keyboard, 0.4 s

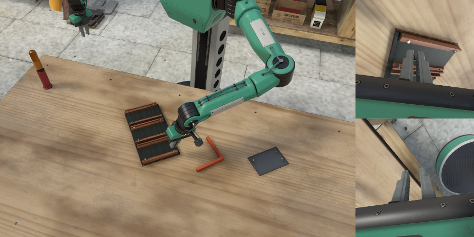R -495 963 1389, 0 100 0, 68 0 74, 18. L -12 1035 715, -28 96 3, -84 -23 -49, 6. Base. Camera 1122, 0 77 64, 100 0 0

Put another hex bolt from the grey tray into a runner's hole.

L> a90 f6 w15 i14 q2 j7 x1
